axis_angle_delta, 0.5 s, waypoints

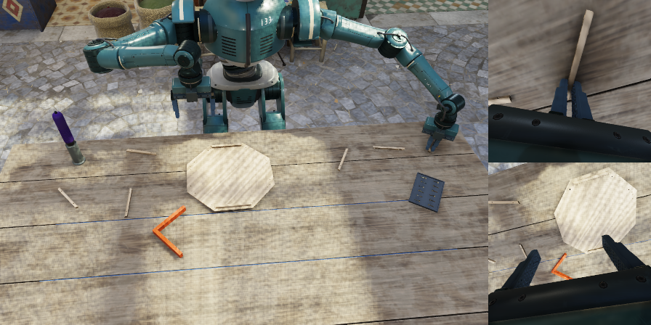R 371 -188 280, 0 0 -100, 1 100 0, 100. L 341 696 15, 1 1 -100, 52 85 1, 9. Base. Camera 1293 -118 1064, -66 6 -75, 9 100 0

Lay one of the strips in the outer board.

right position: 1.2 2.2 -1.4; rotation: 0.24 0.10 -0.97 26.6; gripper: 3.8
left position: 1.2 -4.1 4.1; rotation: -0.31 -0.04 -0.95 8.7; gripper: 0.0
